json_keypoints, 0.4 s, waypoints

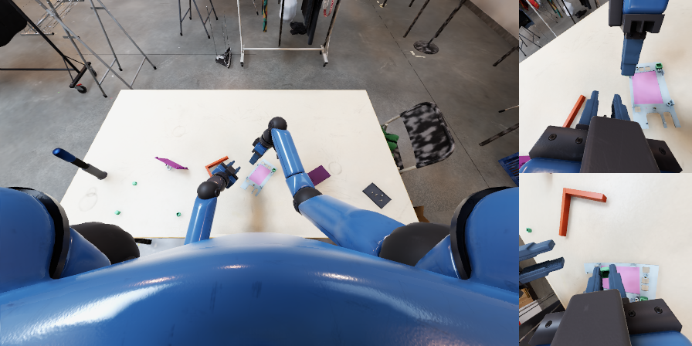R 529 29 93, -19 45 -87, 79 -45 -41, 16. L 479 114 121, 76 -29 -58, -58 -69 -43, 27. Base. Head 0 63. Camera 93 0 822, 45 0 -89, 0 -100 0
{"right": {"points": [551.1, -25.8, 197.5, 514.5, 36.8, 100.2, 542.9, 20.5, 85.7]}, "left": {"points": [386.9, 148.8, 190.5, 465.1, 98.1, 111.4, 492.3, 130.4, 131.4]}, "base": [0.0, 0.0, 0.000], "head": [0.000, 1.104]}

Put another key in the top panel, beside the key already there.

{"right": {"points": [540.5, -47.9, 175.5, 527.9, -31.2, 57.0, 543.8, -43.3, 55.3]}, "left": {"points": [386.8, 149.4, 190.2, 464.8, 98.6, 110.9, 492.1, 130.8, 130.9]}, "base": [0.0, -0.1, 0.000], "head": [0.002, 1.104]}
